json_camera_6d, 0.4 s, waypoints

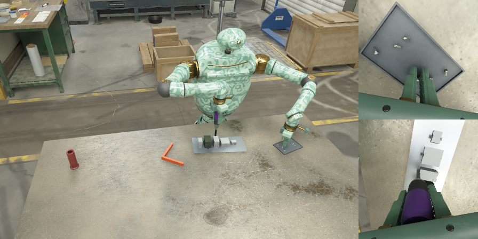R 216 2 1551, -1 80 60, 47 53 -71, 37. L 629 148 1619, -1 80 59, -55 49 -68, 7. Base. Camera 1090, 1 -80 -59
{"right": {"position": [0.216, 0.002, 1.551], "rotation": [0.883, -0.273, 0.382, 0.470, 0.530, -0.706], "gripper": 0.037}, "left": {"position": [0.629, 0.148, 1.619], "rotation": [0.835, 0.333, -0.438, -0.550, 0.492, -0.675], "gripper": 0.007}, "base": [0.000, 0.000, 0.000]}

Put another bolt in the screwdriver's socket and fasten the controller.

{"right": {"position": [0.215, 0.001, 1.554], "rotation": [0.883, -0.274, 0.382, 0.470, 0.525, -0.710], "gripper": 0.020}, "left": {"position": [0.629, 0.150, 1.619], "rotation": [0.835, 0.334, -0.438, -0.550, 0.491, -0.675], "gripper": 0.009}, "base": [0.000, 0.000, 0.000]}
